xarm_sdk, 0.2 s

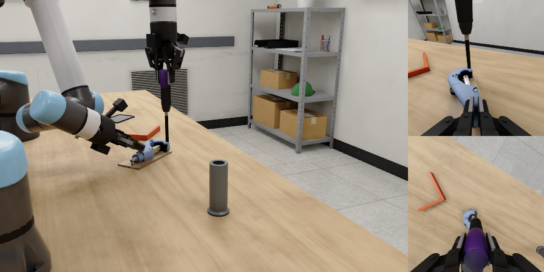R 491 51 997, 0 0 -100, 50 -87 0, 34. L 380 -10 818, 80 29 -53, 34 -94 0, 6. Camera 148 -1066 1163, 37 89 -29, 92 -38 0
right.set_servo_cartesian([490.6, 51.5, 997.1, 179.8, -0.1, 30.0])
right.set_gripper_position(340)
left.set_servo_cartesian([380.2, -10.4, 818.5, -179.8, -58.2, 19.9])
left.set_gripper_position(60)

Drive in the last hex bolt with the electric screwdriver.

right.set_servo_cartesian([490.2, 51.5, 1001.9, 179.9, 0.0, 30.0])
right.set_gripper_position(3)
left.set_servo_cartesian([380.2, -10.3, 815.6, -179.7, -57.8, 19.6])
left.set_gripper_position(80)
